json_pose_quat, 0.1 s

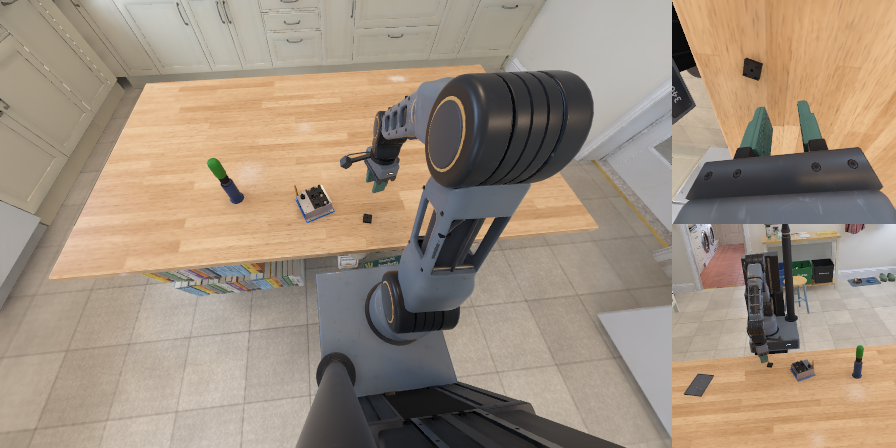R 416 -7 112, -6 5 -100, 97 24 -5, 34. Base. Camera 4 159 654, 47 -5 -88, -11 -99 0
{"arm": {"position": [0.416, -0.007, 0.112], "rotation": [0.038, -0.617, -0.786, -0.001], "gripper": 0.034}, "base": [0.000, 0.000, 0.000]}

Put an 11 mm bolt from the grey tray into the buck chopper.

{"arm": {"position": [0.419, -0.062, 0.112], "rotation": [0.048, -0.630, -0.775, -0.001]}, "base": [0.000, 0.000, -0.001]}
